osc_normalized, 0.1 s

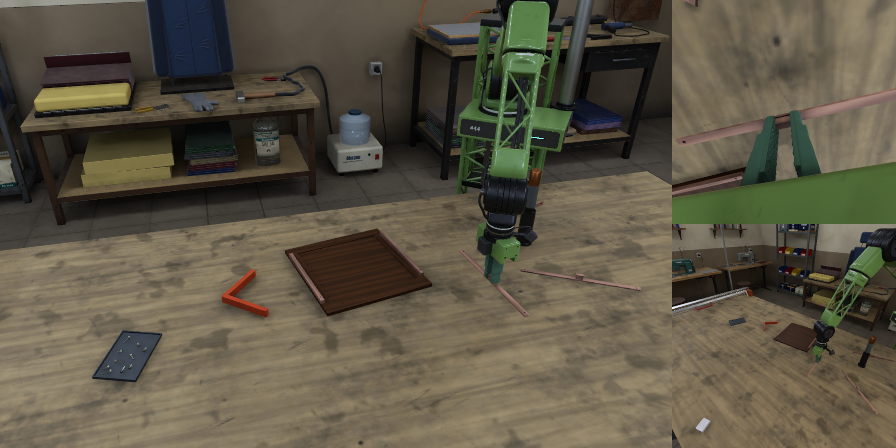R 880 163 47, 0 0 -100, 71 71 0, 17. Base. Camera 2075 321 874, -78 -38 -50, -44 90 -1

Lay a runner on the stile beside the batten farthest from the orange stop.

[-0.017, -0.134, 0.003, 0.001, 0.001, 0.008, 0.79, 0.000, 0.000, 0.000]
